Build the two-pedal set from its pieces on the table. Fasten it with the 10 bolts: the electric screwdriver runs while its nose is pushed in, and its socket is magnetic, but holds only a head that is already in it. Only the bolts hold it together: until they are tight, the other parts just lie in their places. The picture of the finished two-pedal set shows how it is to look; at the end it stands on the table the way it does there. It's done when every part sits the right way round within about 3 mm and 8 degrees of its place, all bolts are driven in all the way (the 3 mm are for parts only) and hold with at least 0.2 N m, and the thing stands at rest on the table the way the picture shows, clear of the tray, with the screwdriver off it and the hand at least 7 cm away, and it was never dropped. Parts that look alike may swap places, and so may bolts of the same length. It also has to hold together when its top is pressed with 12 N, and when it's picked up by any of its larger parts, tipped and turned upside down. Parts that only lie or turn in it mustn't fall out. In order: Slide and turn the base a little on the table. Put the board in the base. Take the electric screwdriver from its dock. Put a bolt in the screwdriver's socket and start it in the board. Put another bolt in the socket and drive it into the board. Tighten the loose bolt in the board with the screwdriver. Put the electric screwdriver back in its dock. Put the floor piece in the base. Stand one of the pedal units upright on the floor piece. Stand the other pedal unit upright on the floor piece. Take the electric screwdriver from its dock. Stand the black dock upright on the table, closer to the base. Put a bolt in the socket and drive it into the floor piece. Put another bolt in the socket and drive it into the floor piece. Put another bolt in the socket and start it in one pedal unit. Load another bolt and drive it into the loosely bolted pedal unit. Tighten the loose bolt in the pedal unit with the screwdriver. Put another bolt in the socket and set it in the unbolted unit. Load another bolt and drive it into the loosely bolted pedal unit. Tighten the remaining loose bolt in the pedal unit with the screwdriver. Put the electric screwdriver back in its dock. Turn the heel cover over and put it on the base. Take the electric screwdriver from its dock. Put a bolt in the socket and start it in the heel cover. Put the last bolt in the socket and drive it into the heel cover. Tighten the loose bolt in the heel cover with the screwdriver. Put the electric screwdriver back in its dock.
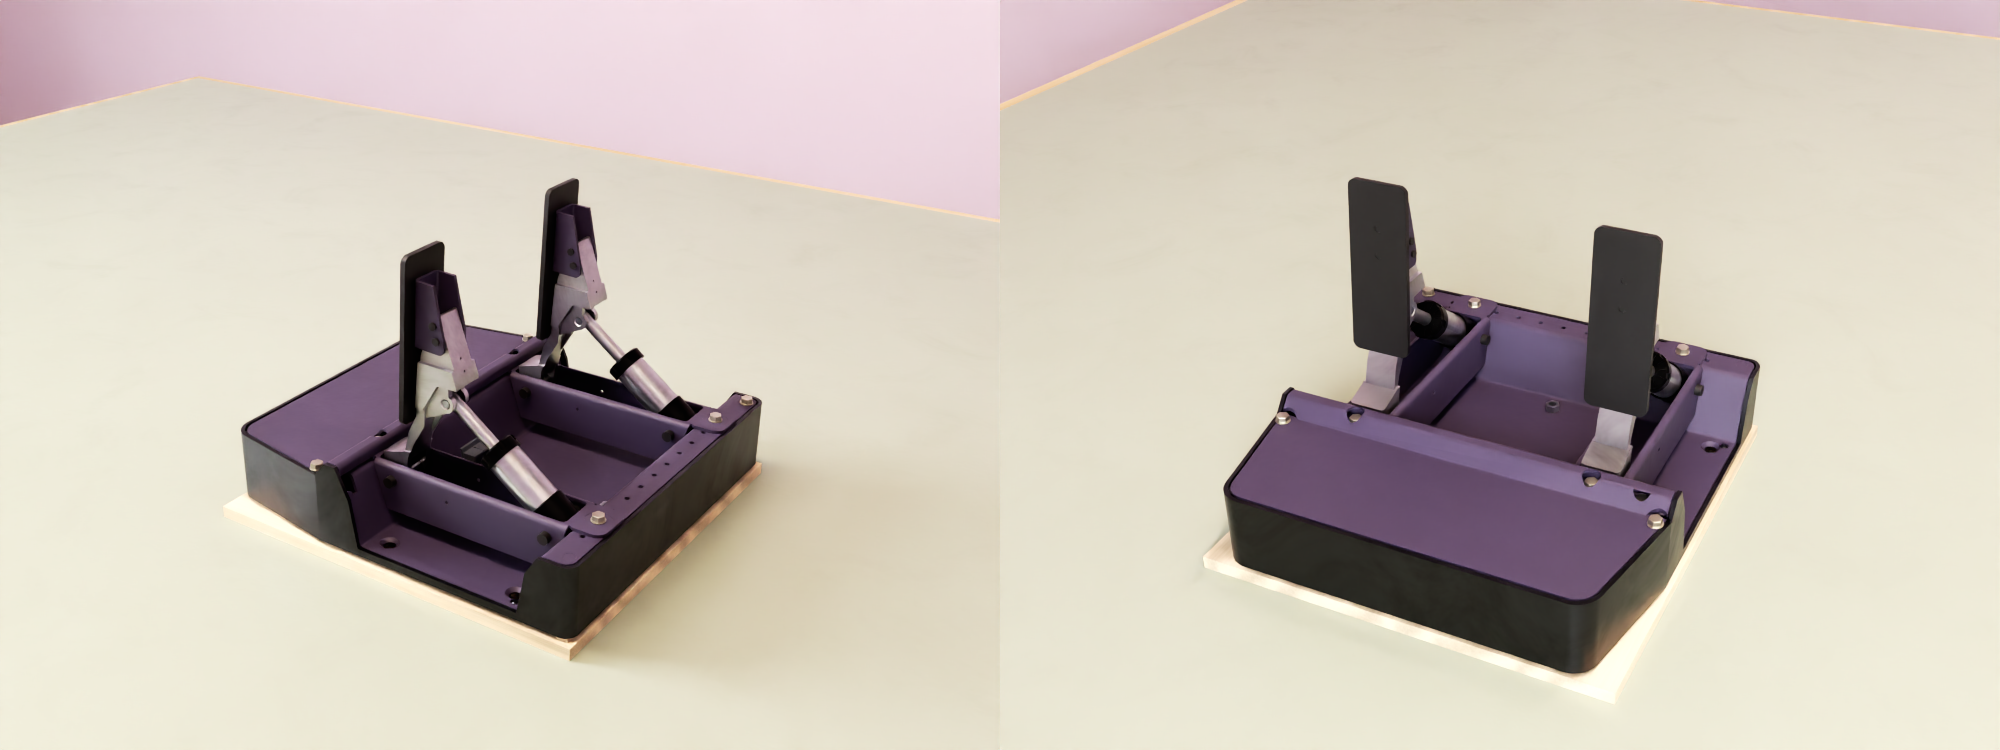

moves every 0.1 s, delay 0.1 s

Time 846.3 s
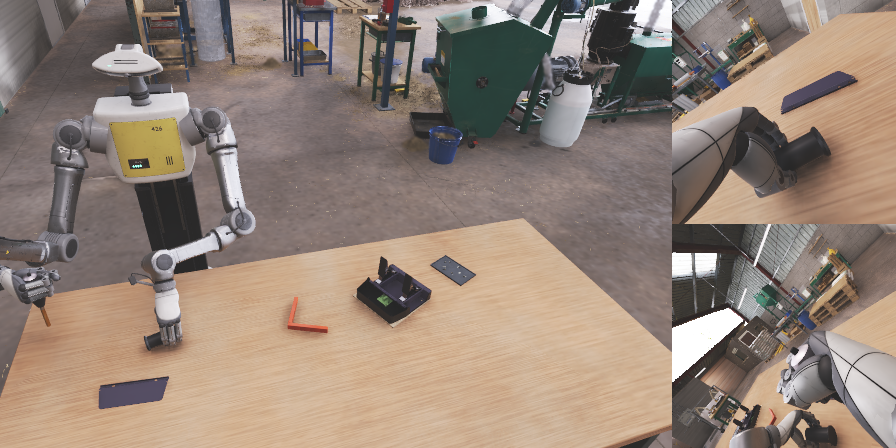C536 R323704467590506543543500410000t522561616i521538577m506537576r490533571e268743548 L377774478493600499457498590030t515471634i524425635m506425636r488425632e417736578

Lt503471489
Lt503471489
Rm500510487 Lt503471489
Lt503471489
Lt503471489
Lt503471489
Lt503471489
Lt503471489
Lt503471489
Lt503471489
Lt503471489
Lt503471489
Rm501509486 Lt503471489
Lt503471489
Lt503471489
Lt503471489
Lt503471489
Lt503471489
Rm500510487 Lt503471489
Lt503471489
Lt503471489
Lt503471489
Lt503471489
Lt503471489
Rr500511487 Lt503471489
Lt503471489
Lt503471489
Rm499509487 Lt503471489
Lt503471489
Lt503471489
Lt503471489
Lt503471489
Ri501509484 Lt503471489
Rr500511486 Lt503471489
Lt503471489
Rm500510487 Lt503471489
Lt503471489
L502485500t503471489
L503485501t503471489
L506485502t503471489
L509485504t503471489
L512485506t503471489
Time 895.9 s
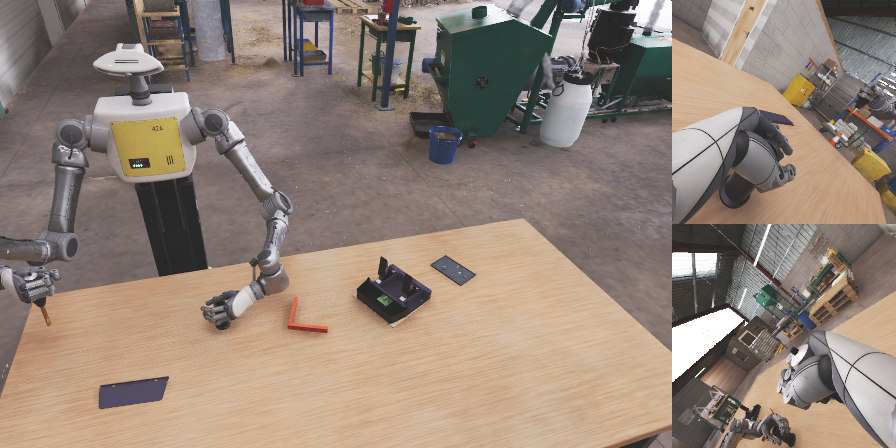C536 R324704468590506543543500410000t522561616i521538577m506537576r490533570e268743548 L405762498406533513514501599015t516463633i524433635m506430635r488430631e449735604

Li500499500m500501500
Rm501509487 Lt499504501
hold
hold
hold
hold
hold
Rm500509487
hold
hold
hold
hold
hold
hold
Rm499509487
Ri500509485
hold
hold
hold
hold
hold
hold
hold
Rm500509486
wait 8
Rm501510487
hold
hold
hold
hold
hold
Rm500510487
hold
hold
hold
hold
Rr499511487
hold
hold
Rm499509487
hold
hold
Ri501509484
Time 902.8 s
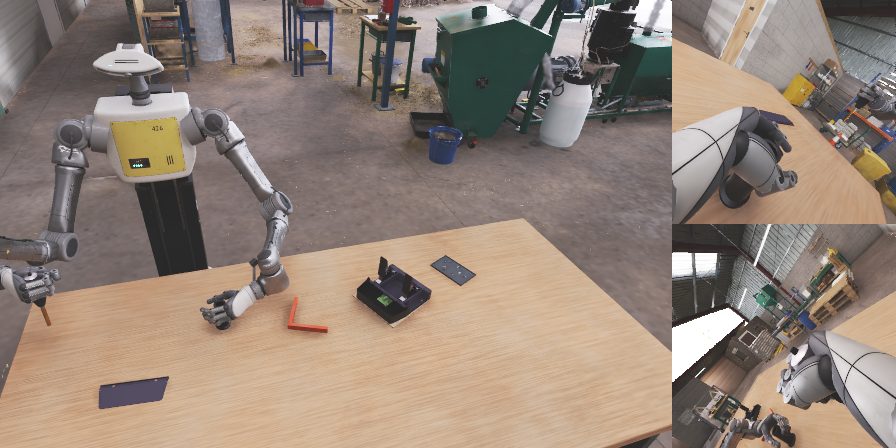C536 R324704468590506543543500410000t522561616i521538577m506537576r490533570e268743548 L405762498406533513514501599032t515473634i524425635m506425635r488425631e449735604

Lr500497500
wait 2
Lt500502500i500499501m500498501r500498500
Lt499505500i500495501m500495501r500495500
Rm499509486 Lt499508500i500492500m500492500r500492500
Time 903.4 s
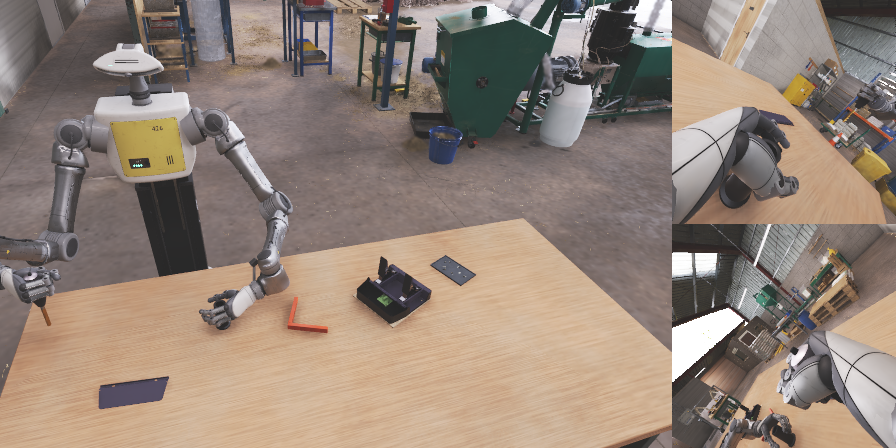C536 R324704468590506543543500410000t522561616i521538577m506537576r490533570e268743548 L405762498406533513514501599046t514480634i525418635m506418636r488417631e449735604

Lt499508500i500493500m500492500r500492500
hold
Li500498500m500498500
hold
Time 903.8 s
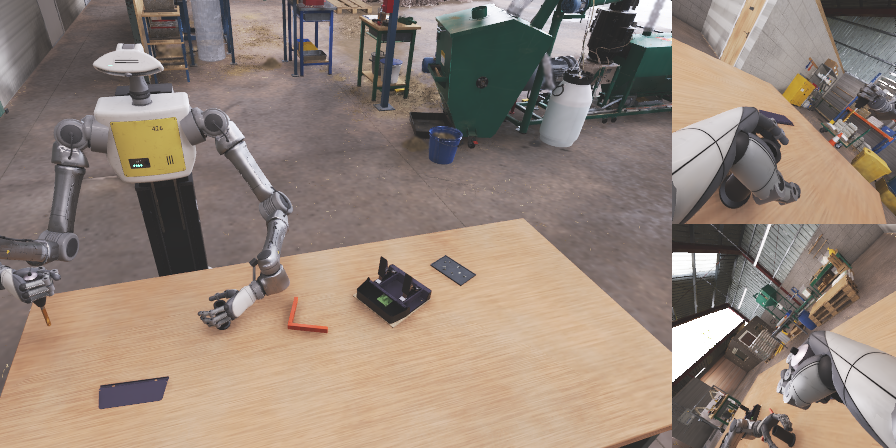C536 R324704468590506543543500410000t522561616i521538577m506537576r490533570e268743548 L405762498406533513514501599063t512488634i525410636m506409636r488409631e449735604

hold
Ri501509485
Rm500510487
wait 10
Rm501509487 L499496502
L499493502
L500488502
L500483501
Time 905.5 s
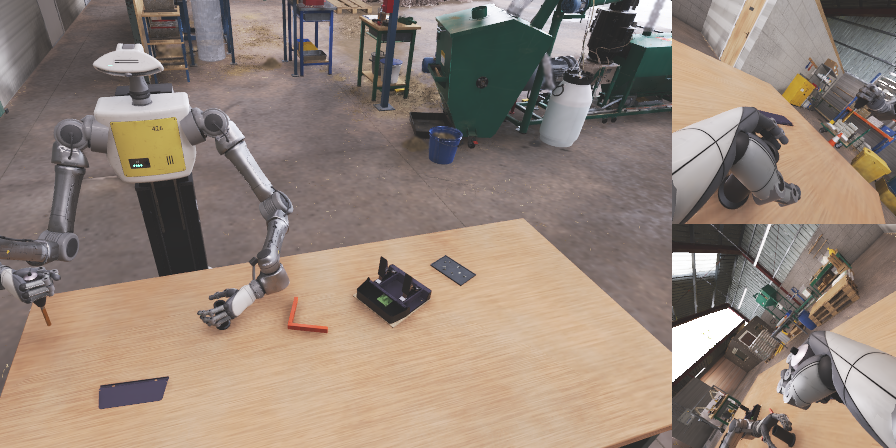C536 R324704468590506543543500410000t522561616i521538577m506537576r490533570e268743548 L405760498406533513514501599064t512489634i525409636m506409636r488409631e450735605

L500477501
L499473501
Rm500510487 L500471500
L500471500
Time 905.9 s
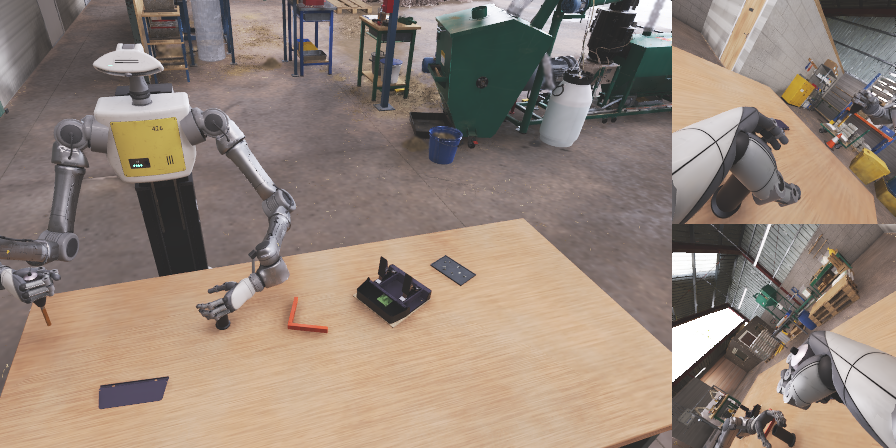C536 R324704468590506543543500410000t522561616i521538577m506537576r490533570e268743548 L405752498406533513514501599064t512489634i525409636m506409636r488409631e452733606

L500475500
L500479501
Ri500509485 L500485501
L500490501
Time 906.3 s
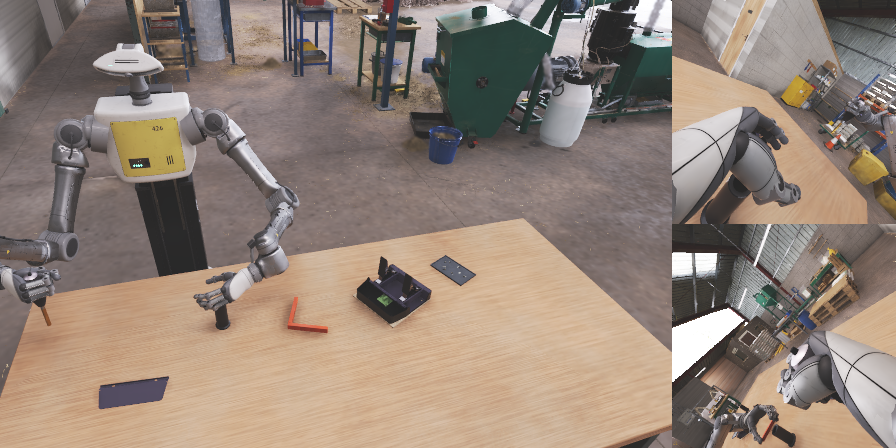C536 R324704468590506543543500410000t522561616i521538577m506537576r490533570e268743548 L405742498406533513514501599064t512489634i525409636m506409636r488409631e455730606

L500494501
Rm499509487
hold
hold
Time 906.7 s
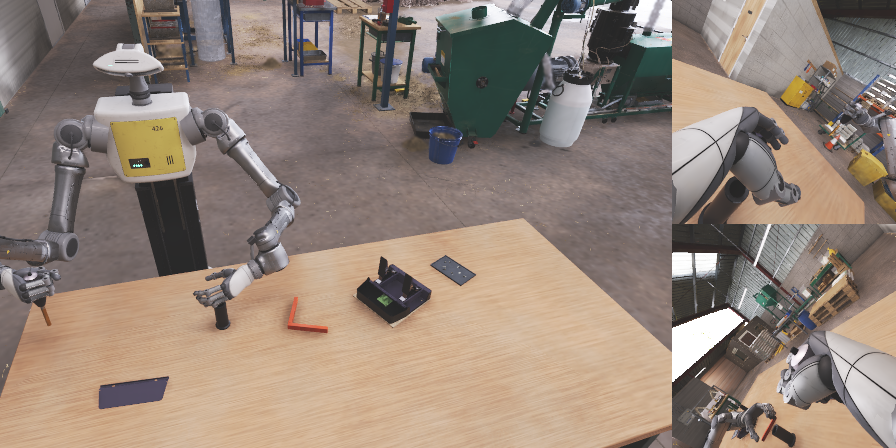C536 R324704468590506543543500410000t522561616i521538577m506537576r490533570e268743548 L406740498406533513514501599064t512489634i525409636m506409636r488409631e456729605

hold
Rr499511487
hold
hold
hold
Rm500509487
hold
hold
hold
hold
Rr500511487
Rm501509487
hold
hold
hold
hold
Ri501509485
hold
hold
Rm500509486
hold
hold
hold
hold
hold
hold
Rm499510487
hold
hold
hold
hold
hold
hold
hold
Rm500509487
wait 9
Ri500509485
Rm501510487
hold
hold
hold
hold
hold
Rm500509487
hold
hold
hold
hold
Rr499511487
hold
hold
hold
Rm499509487
hold
hold
hold
hold
Rr500511487
hold
Rm500509487
hold
hold
hold
hold
Ri501509484
Rm501509487
hold
hold
hold
hold
hold
hold
Rm500509487
hold
Ri501509485
hold
hold
hold
hold
Rm499509487
hold
Ri500509485
hold
L500499502
L502497503499500498500
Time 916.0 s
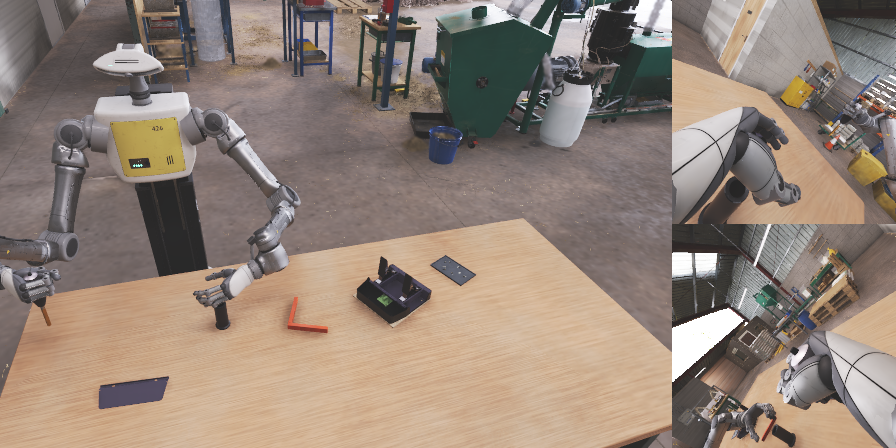C536 R324704468590506543543500410000t522561616i521538577m506537576r490533570e268743548 L406740498406533513514501599064t512489634i525409636m506409636r488409631e456729605

L506495504499500495500
L511491506499500491500
Rm500509487 L516488509498500487500
L519485512497501483500
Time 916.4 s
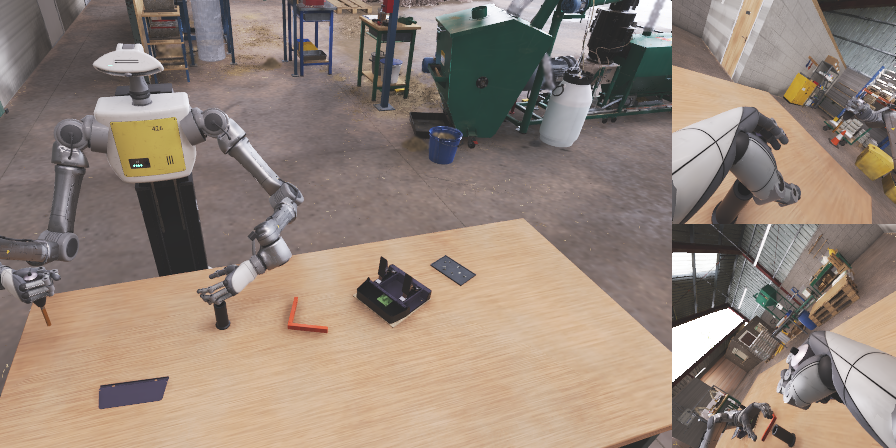C536 R324704468590506543543500410000t522561616i521538577m506537576r490533570e268743548 L410737500411544512514501599064t512489634i525409636m506409636r488409631e461725608

L521485514497501482500e523474509
L521485513497501482500
L521485513497500481500
L521485513498500481500
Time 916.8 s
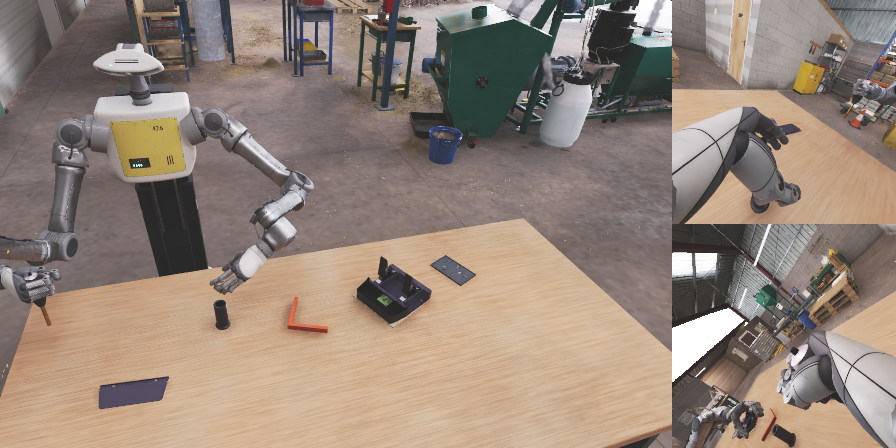C536 R324704468590506543543500410000t522561616i521538577m506537576r490533570e268743548 L419733504424564510515503599064t512489634i525409636m506409636r488409631e468717611

L521485513498500482500
L520485512498501482500
L520486512498501481500
L520486512498500481500
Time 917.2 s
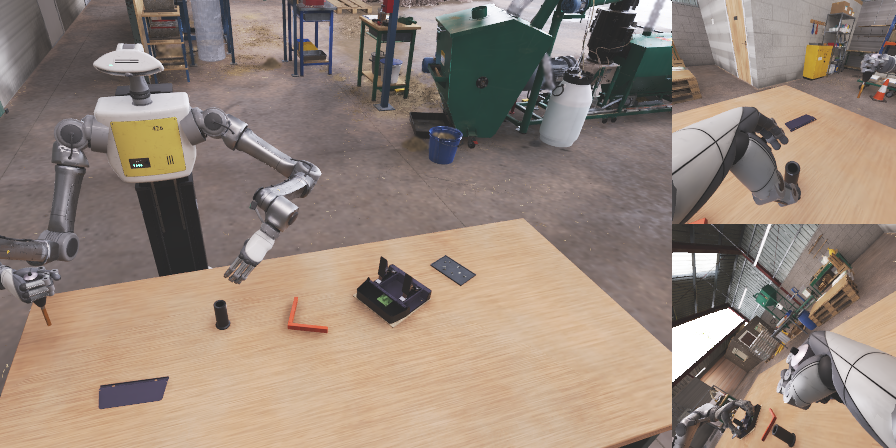C536 R324704468590506543543500410000t522561616i521538577m506537576r490533570e268743548 L429728508444582507516503599064t512489634i525409636m506409636r488409631e475707616

Rm501509487 L521486513498500481500
L521486512498500481500
L520486512499500481500
L519486512499500482500
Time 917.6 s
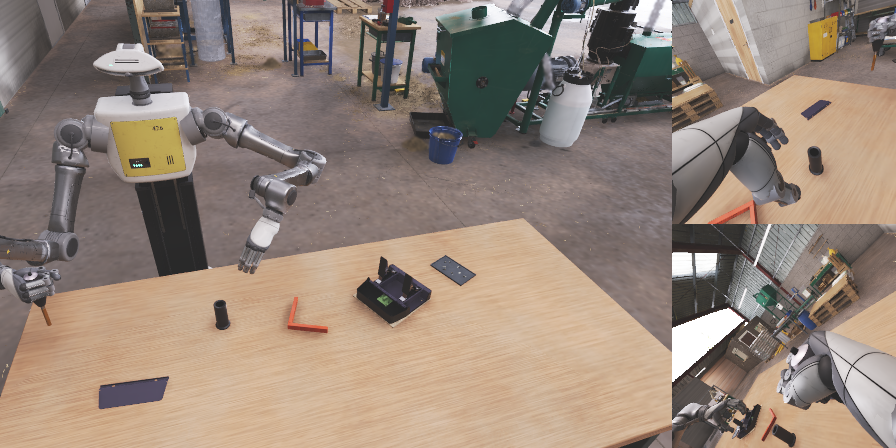C536 R324704468590506543544500410000t522561616i521538577m506537576r490533570e268743548 L439723513469595503516502599064t512489634i525409636m506409636r488409631e480698620

L519487512499500482500
L517489511499500484500
L514491509499500486500
Rm500509486 L510493506500500490500
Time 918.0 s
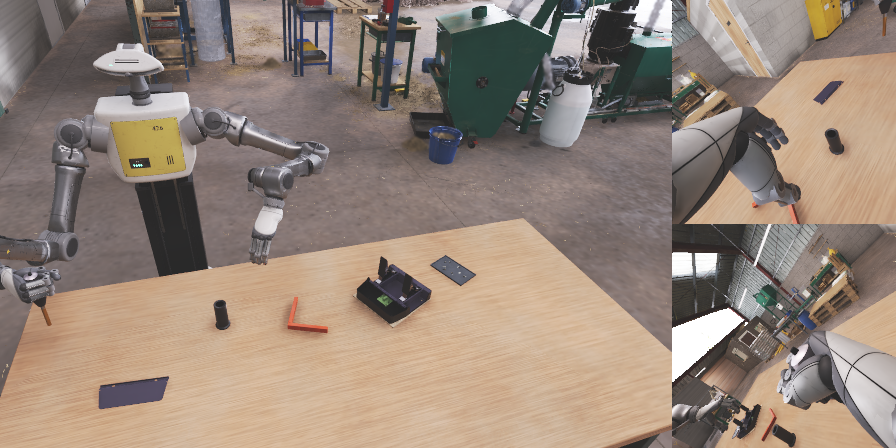C536 R324704468590506543543500410000t522561616i521538577m506537576r490533570e268743548 L449718517495600500516501599064t512489634i525409636m506409636r488409631e484689624

L505495504500500494500
L502497502
Ri501509485r499511487
hold
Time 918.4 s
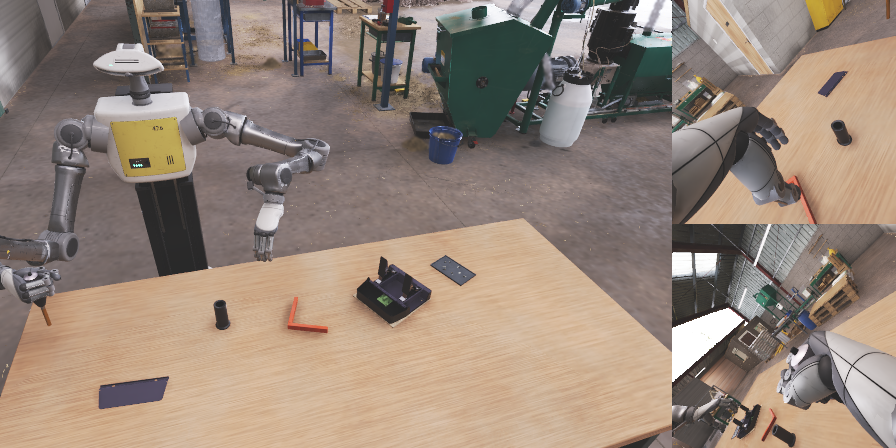C536 R324704468590506543543500410000t522561616i521538577m506537576r490533570e268743548 L451717518500600500516500599064t512489634i525409636m506409636r488409631e484687625

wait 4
Rm499510487 B500502500
B500505500
B500510500
B500514500
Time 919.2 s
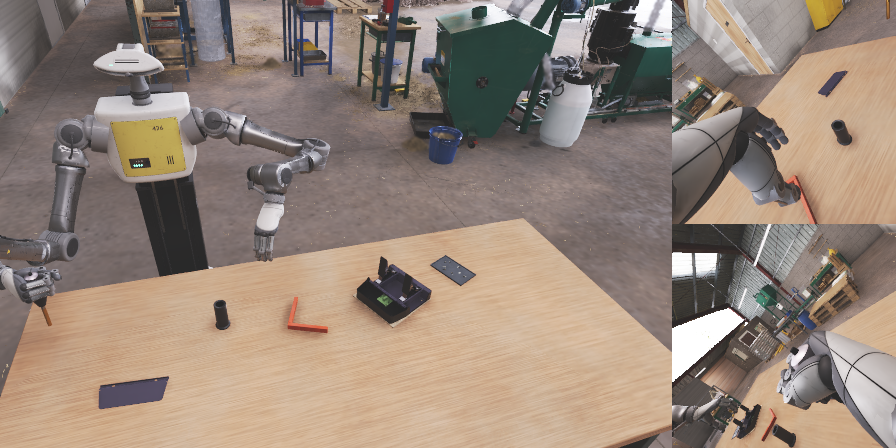C536 R325704468590506543543500410000t522561616i521538577m506537576r490533570e270743548 L452717518500600500516500599064t512489634i525409636m506409636r488409631e486687625

Rr500511487 B500519499
B501524499
B501528500
Rm500510487 B501532500
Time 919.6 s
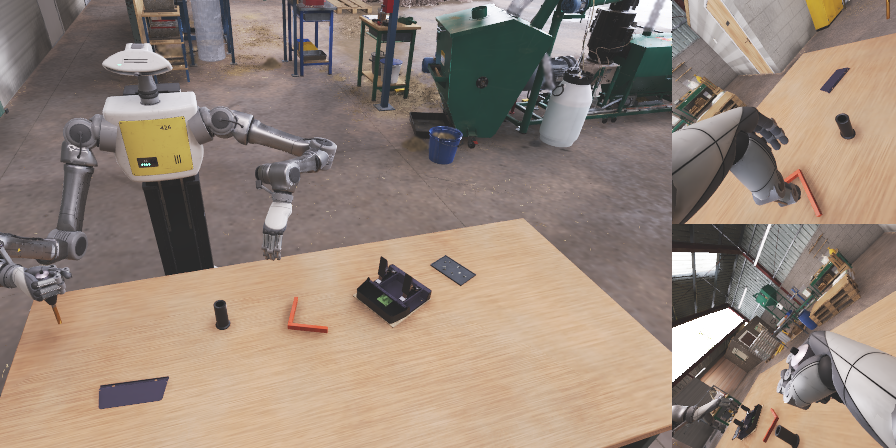C536 R331704470590506543543500410000t522561616i521538577m506537576r490533570e276743550 L459717520500600500516500599064t512489634i525409636m506409636r488409631e492687627

B500536500
B500540499
B501544499
B501548499
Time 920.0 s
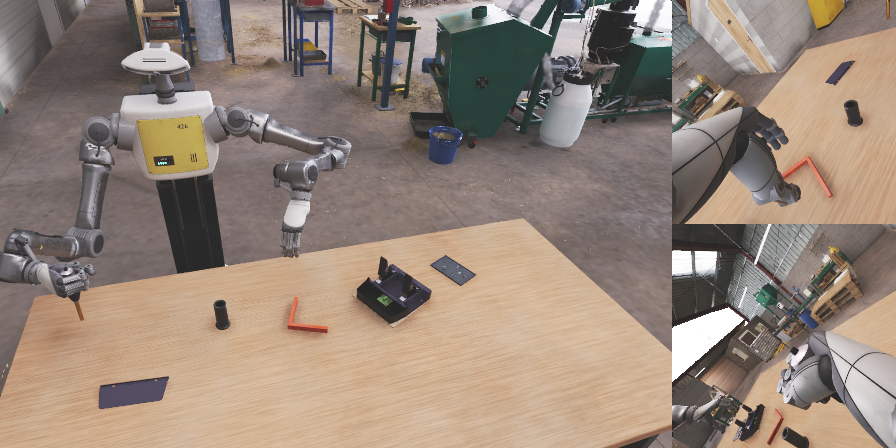C536 R345704474590506543543500410000t522561616i521538577m506537576r490533570e290743554 L473717524500600500516500599064t512489634i525409636m506409636r488409631e506687631

B501552500
B501555499
B501559499
B501561499
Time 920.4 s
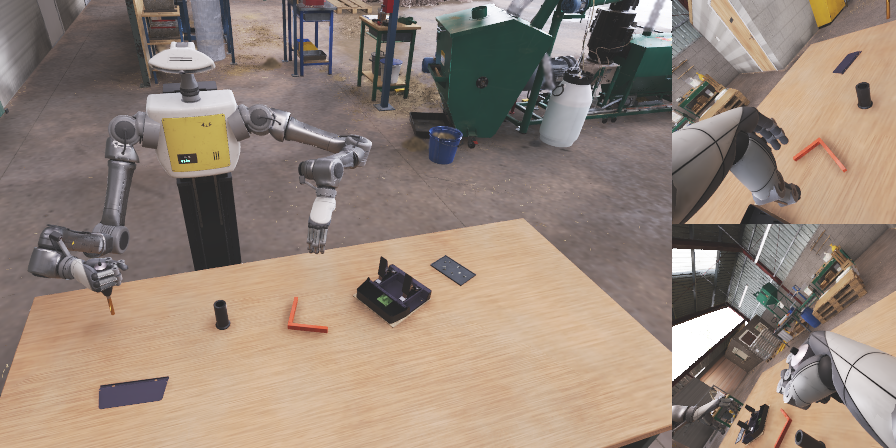C536 R369704481590506543543500410000t522561616i521538577m506537576r490533570e316743562 L496717530500600500517500599064t512489634i525409636m506409636r488409631e533687638

B501564499
Rm501509487 B501566499
B501568499
B501570499
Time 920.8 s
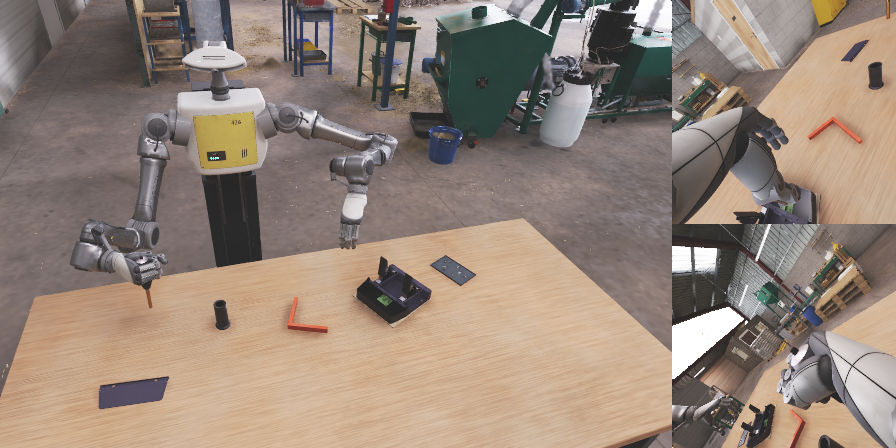C536 R391704487590506543543500410000t522561616i521538577m506537576r490533570e336743568 L519717536500600500517500599064t512489634i525409636m506409636r488409631e553687643

B501573499
B501575499
B501576499
Rm500509487 B501576499
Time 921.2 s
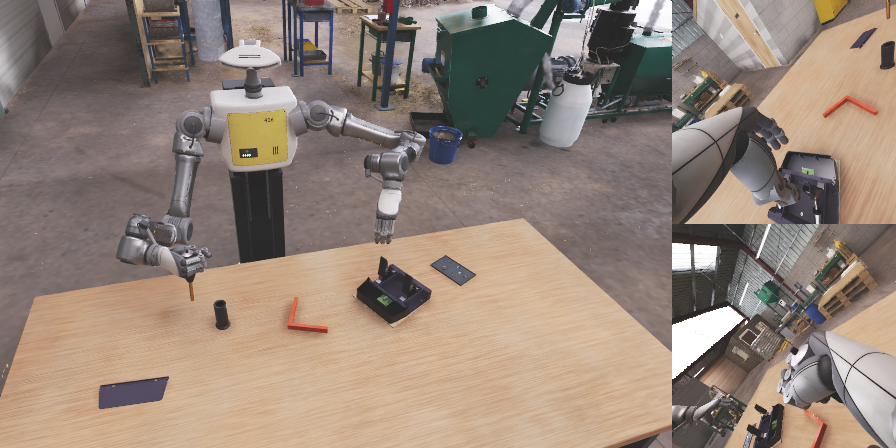C536 R420704496590506542542500409000t522561616i521538577m506537576r490533570e365743576 L548717544500600500517500599064t512489634i525409636m506409636r488409631e582687651

B502577499
B502578499
B501579499
B501578499
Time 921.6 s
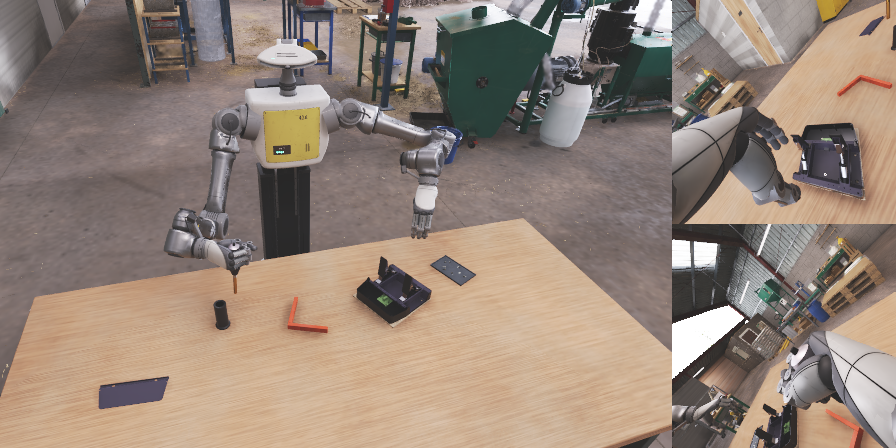C536 R455704505591506542542500409000t522561616i521538577m506537576r490533570e404743587 L583717553500600500517500598064t512489634i525409636m506409636r488409631e621687661

Ri500509485 B501577499
Rm499509487 B501577499
B501576499
B502575499
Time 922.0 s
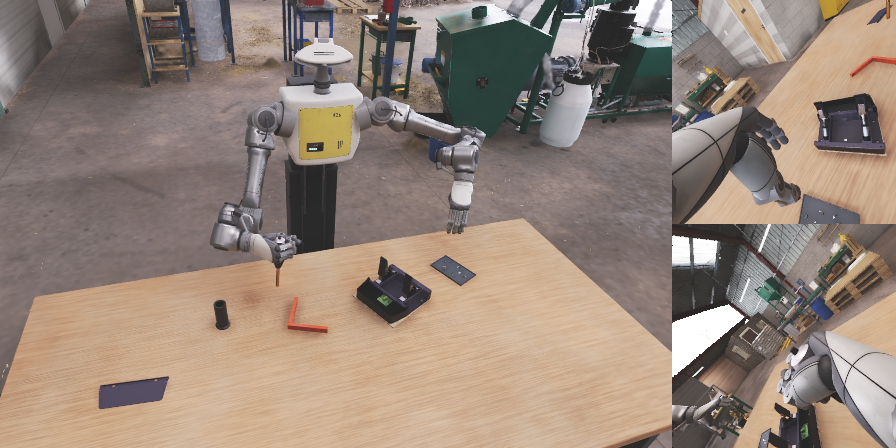C536 R482704513591506542542500409000t522561616i521538577m506537576r490533570e427743594 L610717561500600500518500598064t512489634i525409636m506409636r488409631e645687667

B502574499
B501572499
B501571499
B501568499
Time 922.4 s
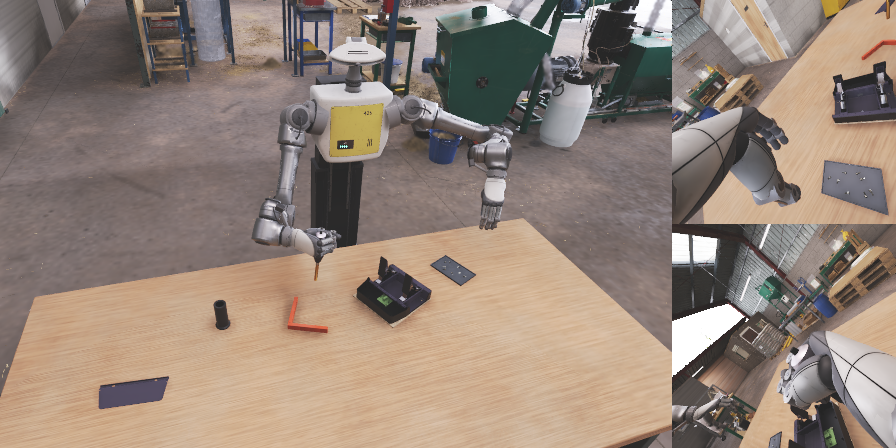C536 R512704521591506542542500409000t522561616i521538577m506537576r490533570e457743602 L640717568500600500518500598064t512489634i525409636m506409636r488409631e675687675

B501565499
Rm500509487 B501563499
Rr499511487 B501561499
B501557499
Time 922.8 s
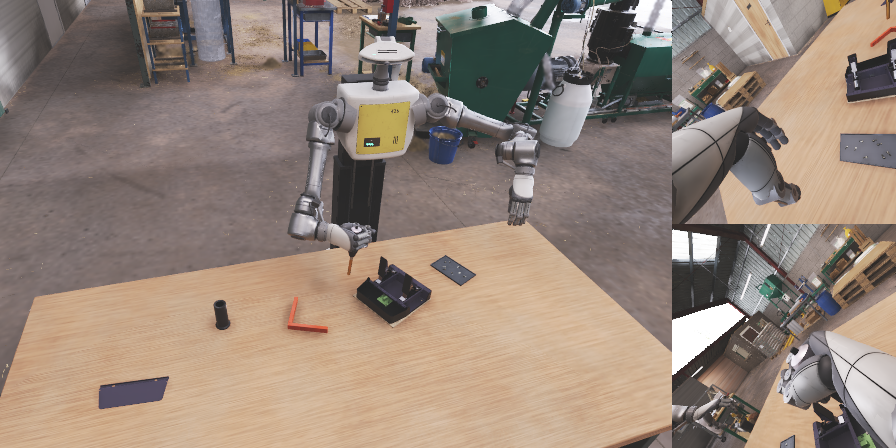C536 R538704529591506541541500409000t522561616i521538577m506537576r490533570e484743610 L667717576500600500518500598064t512489634i525409636m506409636r488409631e702687681

B501554499
B501551500
B501547500
B501543499
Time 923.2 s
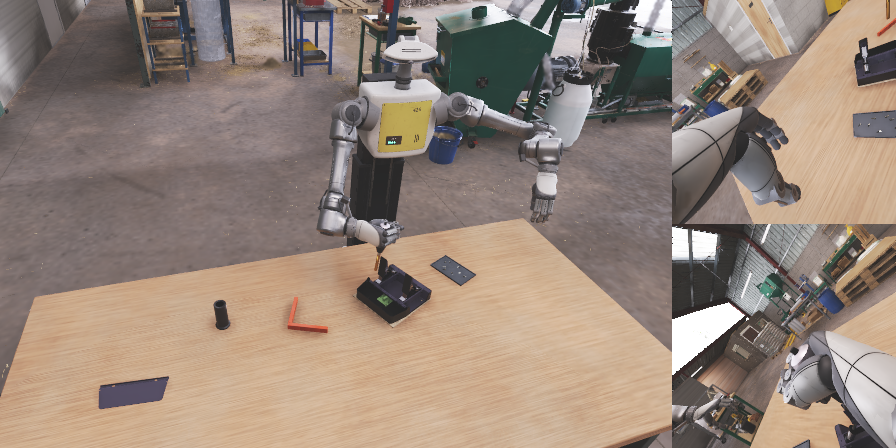C536 R560704534591506541541500409000t522561616i521538577m506537576r490533570e506743616 L689717581500600500519500598064t512489634i525409636m506409636r488409631e724687687

B501539499
B500535500
Rm501509487 B500531500
B500526499
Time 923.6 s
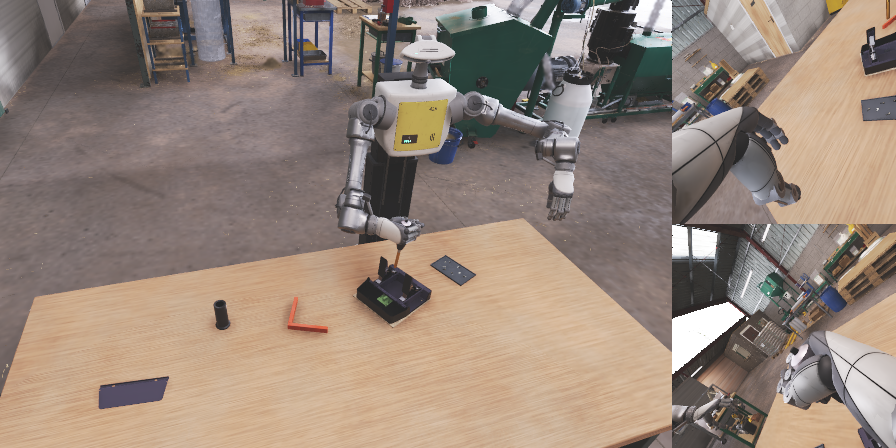C536 R576704539591506541541500409000t522561616i521538577m506537576r490533570e522743620 L705717585500600500519500598064t512489634i525409636m506409636r488409631e741687691

B501522499
B500518500
Rr500511487 B500513500
B500508500
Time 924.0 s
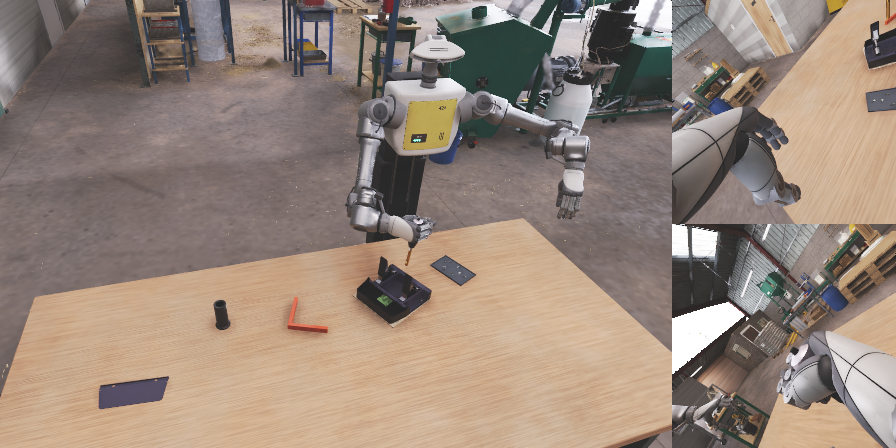C536 R586704541591506541541500409000t522561616i521538577m506537576r490533570e532743622 L714717587500600500519500598064t512489634i525409636m506409636r488409631e750687693

hold
hold
Ri501509484m500509487
hold
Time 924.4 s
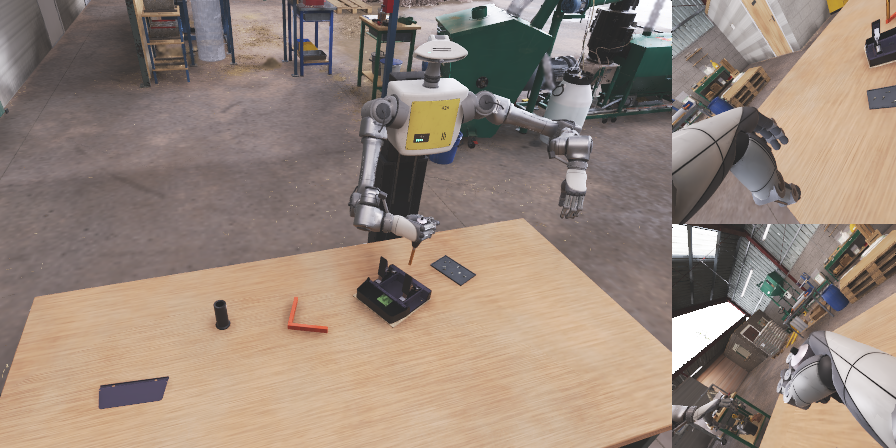C536 R588704542591506541541500409000t522561616i521538577m506537576r490533570e534743623 L716717588500600500519500598064t512489634i525409636m506409636r488409631e752687694

hold
hold
hold
hold
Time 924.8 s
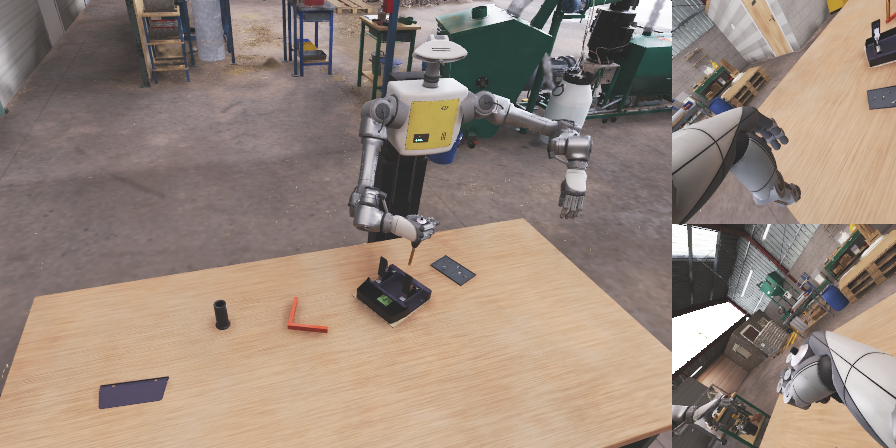C536 R588704542591506541541500409000t522561616i521538577m506537576r490533570e534743623 L716717588500600500519500598064t512489634i525409636m506409636r488409631e752687694

hold
hold
Rm499509487
hold
hold
hold
hold
hold
hold
hold
Rm500509487
hold
hold
hold
hold
Ri500509485
hold
hold
hold
hold
hold
hold
Rm501509486
hold
Ri501509485
hold
hold
hold
Rm500510487
hold
hold
hold
Rr499511488
hold
hold
hold
Rm499509487r499511487
hold
hold
hold
hold
Rr500511487
hold
hold
Rm500509487
hold
hold
hold
hold
hold
hold
hold
hold
Ri500509485m501509486
hold
hold
hold
hold
hold
hold
Rm500510487
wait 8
Rm499509486
hold
hold
hold
Rr499511486
hold
hold
Rm500510487
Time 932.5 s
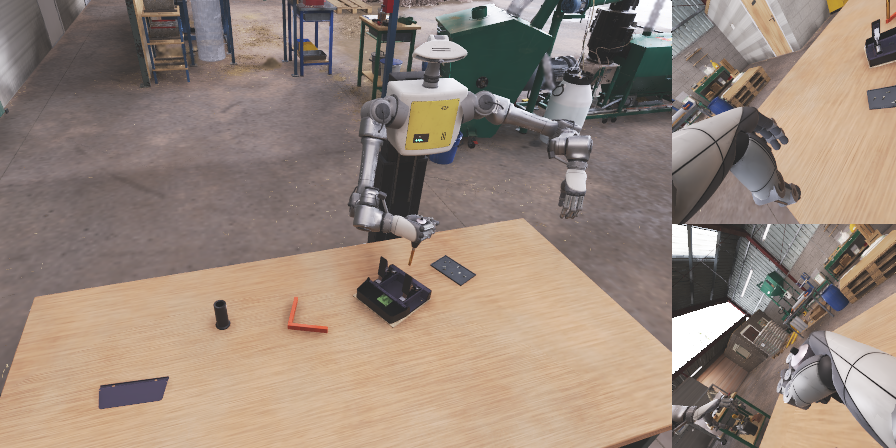C536 R587704542591506541541500409000t522561616i521538577m506537576r490533570e534743623 L716717588500600500519500598064t512489634i525409636m506409636r488409631e752687694

Rr500511487
Ri501509485
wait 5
Rm501510487
Lt500502500i500497500m500504498r500501500
Lt499508501i497490501m499522489r500514497
Lt498515500i494487501m499538469r499538480
Lt497517499i493483499m501535453r500545453
Lt498513498i495489498m501519463r502529449
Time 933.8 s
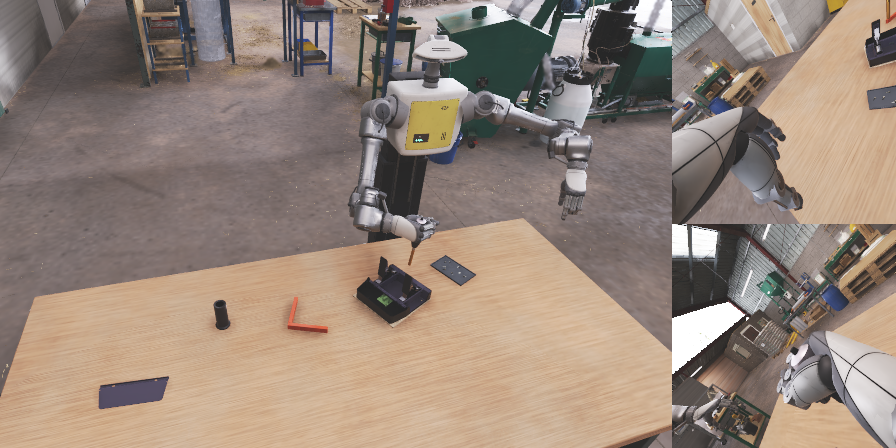C536 R587704542591506541541500409000t522561616i521538577m506537576r490533570e534743623 L716717588500600500519500598067t510504634i519394636m505448603r488448608e752687694

Rm500510487 Lm501505483r502509467
Lm500502493r501499487
Lm500500495r500499495
Lr500500497
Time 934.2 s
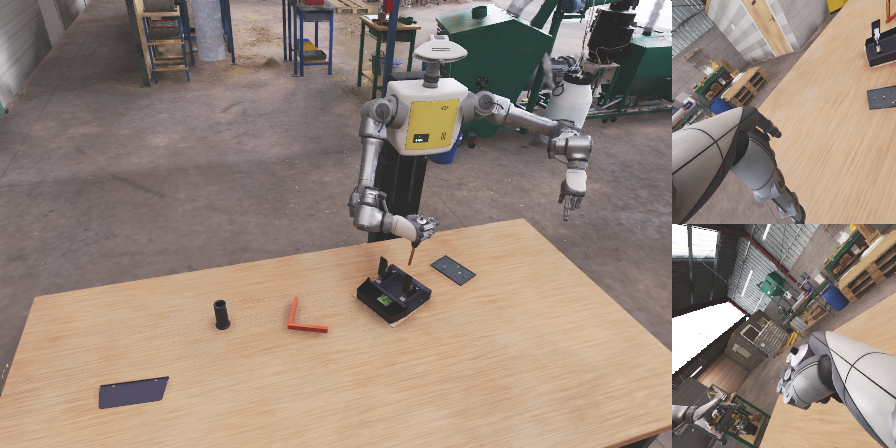C536 R587704542591506541541500409000t522561616i521538577m506537576r490533570e534743623 L716717588500600500519500598074t509510633i517388634m506454583r490456574e752687694

hold
hold
L498500501
Rm499509487 L493502500500501500500
L485505499500503500500t501495501i500506501
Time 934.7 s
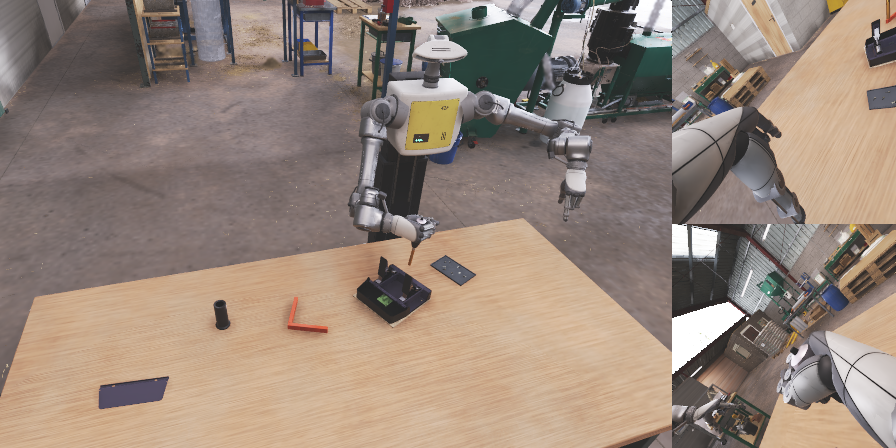C536 R587704542591506541541500409000t522561616i521538577m506537576r490533570e534743623 L716717588500600500519500598074t509511633i517388634m506453581r489457572e752688694

L476510497500505500500t501492501i499509501
L466515495500507501500t502490501i500511501
L457520494500509501500t502490500i500510500
L453523494500510501500t502490500i500510498
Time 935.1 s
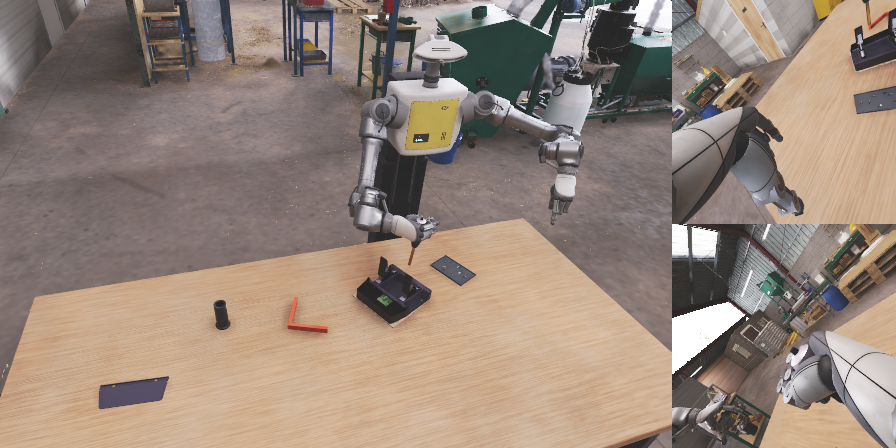C536 R587704542591506541541500409000t522561616i521538577m506537576r490533570e534743623 L702724586499600500529500596056t510499634i516401636m506453581r489457572e749694687

L452523494501510501500t502490496i500510494
L452522494501510501500t502490493i500510491
Rm500510487 L453523494500510501500t502491490i500509490
L453524494500510501500t502491492i500509494
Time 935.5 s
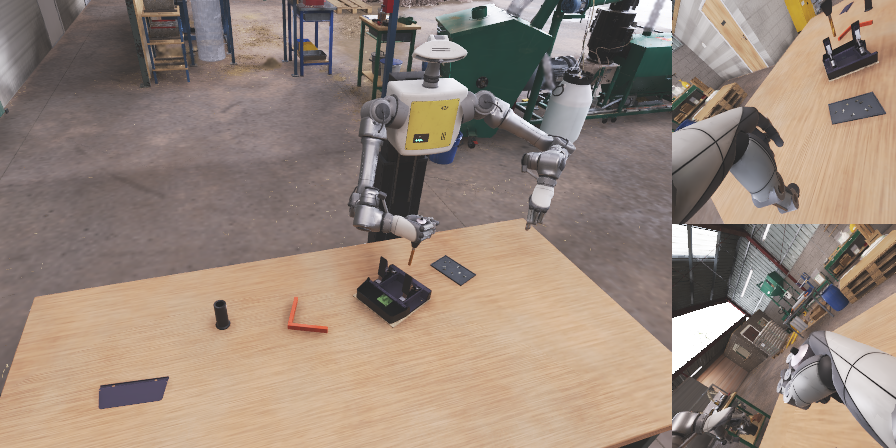C536 R587704542591506541541500409000t522561616i521538577m506537576r490533570e534743623 L684732584499600502541499591037t513487629i516414628m506453581r489457572e744701680

L453523494500510502500t502491495i501509498
L452522493500510502500t501491498i501510500
L453523493500510501500i501510500
L453523494500510501500t501496500i501506500
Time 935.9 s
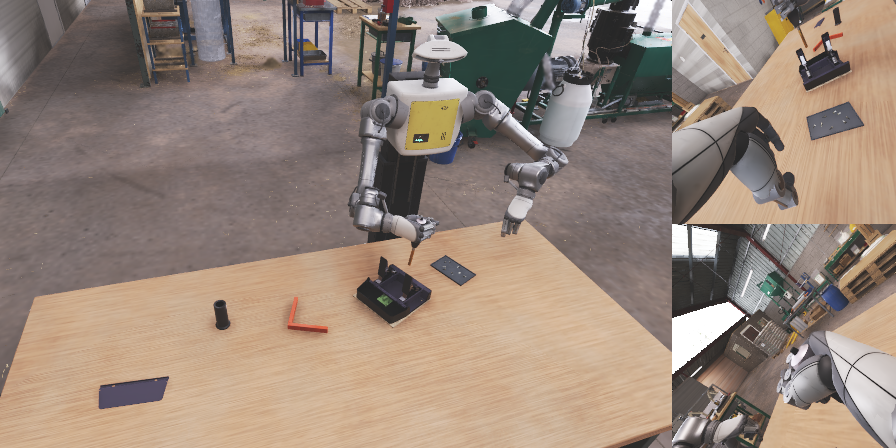C536 R587704542591506541541500409000t522561616i521538577m506537576r490533570e534743623 L664743582497600503554499584020t515476622i517426624m507453581r489457572e735710670

L454523494500510501500t501497500i501505500
L454523494500510501500t501495500
L453523494500510501500
L453523493500510502500t501495500
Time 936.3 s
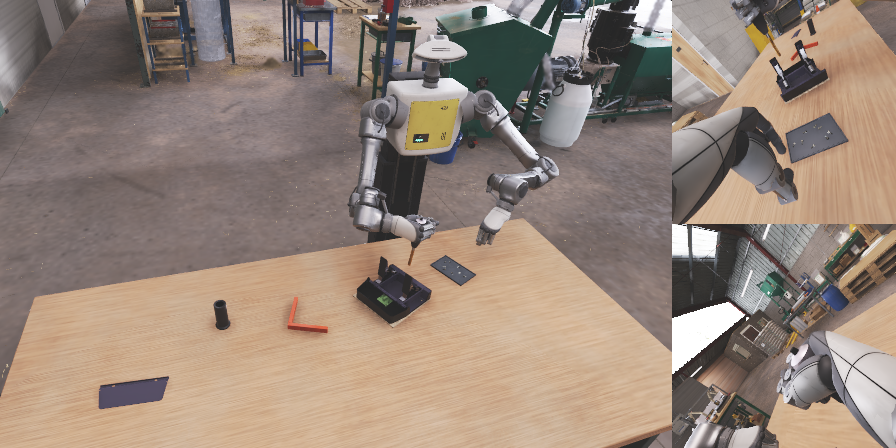C536 R587704542591506541541500409000t522561616i521538577m506537576r490533570e534743623 L644753579497600505566499575012t516471622i518432624m507453580r489457572e724718661

L453523493500510502500t500499500i500502499
L455523494500510501500t500496499i500505498m500500498r500500498
L459520495500509501500t500493498i501508497m500500496r500500497
L465516495500507501500t500493498r500500497
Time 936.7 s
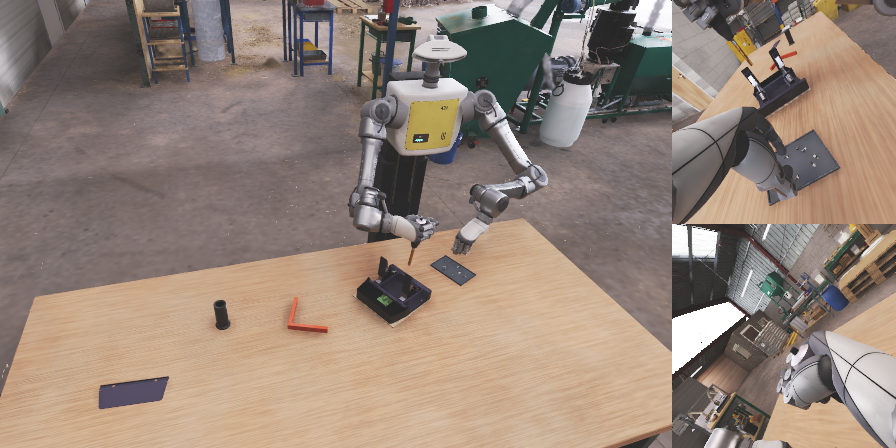C536 R587704542591506541541500409000t522561616i521538577m506537576r490533570e534743623 L623764576496600507577499563004t517465621i519436622m507453578r490457570e707723650

Rm501510487 L476511497500504501500t500501501i499496502m500500502r500500502
L486506499500503501500i499494502m500500502
L494502500m500500503
Rr499511488 L499499501499500500500
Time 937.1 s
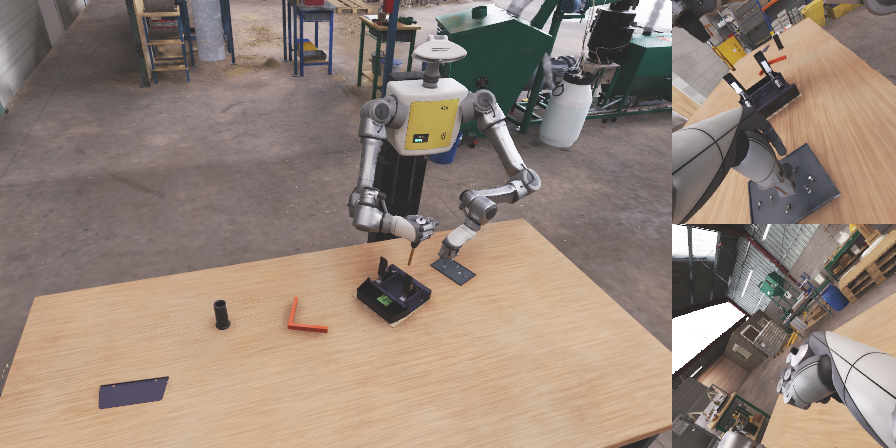C536 R587704542591506541541500409000t522561616i521538577m506537576r490533570e534743623 L615768575496600508580499559006t517466622i518433624m507453579r489457572e701725647

L501499501
hold
Rm500509487
hold
hold
hold
Ri500509484
hold
hold
hold
Rm499509487r500511487
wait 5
Rm500509486
hold
hold
hold
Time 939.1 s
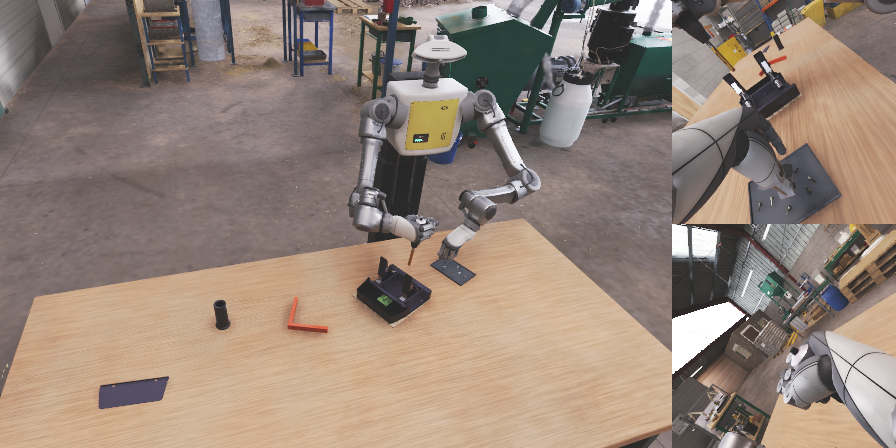C536 R587704542591506541541500409000t522561616i521538577m506537576r490533570e534743623 L615768575496600507580499560007t517466622i518433624m507453580r489457572e701725647

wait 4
Rm501510487
Ri501509485
hold
hold
Rr499511487 L500500501
L500505501
L500511500
Rm500509487 L500518500500500501500
L500521500
